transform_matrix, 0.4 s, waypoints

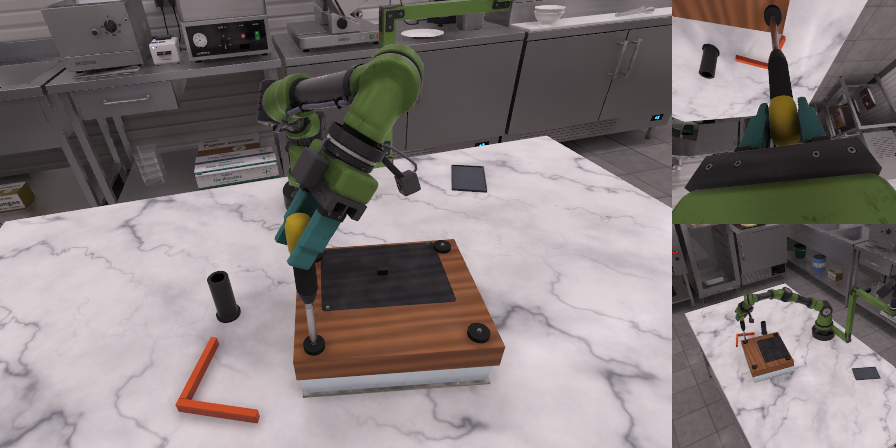R 561 -105 294, 11 -58 -80, 98 19 0, 39. Camera 941 -127 592, -80 16 -58, 23 97 -5
matrix: -0.156 0.981 0.114 0.561 0.788 0.193 -0.585 -0.105 -0.596 -0.001 -0.803 0.294; gripper: 0.039

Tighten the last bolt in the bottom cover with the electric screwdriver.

matrix: -0.149 0.983 0.111 0.526 0.790 0.185 -0.585 -0.087 -0.595 0.000 -0.803 0.312; gripper: 0.029
